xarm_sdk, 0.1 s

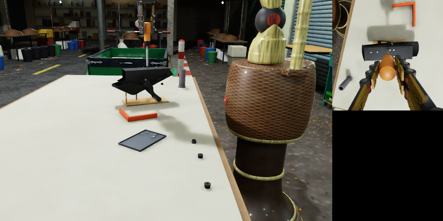R 589 -41 359, -1 0 -100, 91 40 -1, 36. Base. Camera 461 1291 400, 2 -95 -31, -100 -3 1
arm.set_servo_cartesian([589.1, -41.2, 358.6, -179.6, -0.2, 113.9])
arm.set_gripper_position(232)
base.move(0.0, 0.0, 0.0)

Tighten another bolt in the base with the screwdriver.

arm.set_servo_cartesian([566.1, -54.4, 361.1, -179.4, -0.2, 113.9])
arm.set_gripper_position(128)
base.move(0.0, -0.1, 0.0)
